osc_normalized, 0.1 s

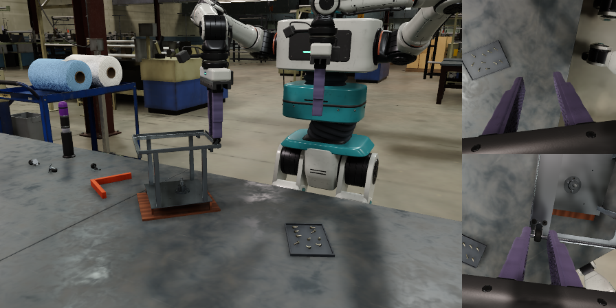R 579 -129 219, 0 0 -100, -68 -73 0, 26. L 444 100 278, 0 0 -100, -97 -26 0, 44. Base. Camera 1436 398 459, -84 -47 -29, -49 87 0

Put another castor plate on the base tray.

[-0.044, -0.017, 0.069, 0.000, 0.000, 0.000, 0.55, 0.000, 0.000, 0.000, 0.000, 0.000, 0.000, 0.31, 0.000, 0.000, 0.000]
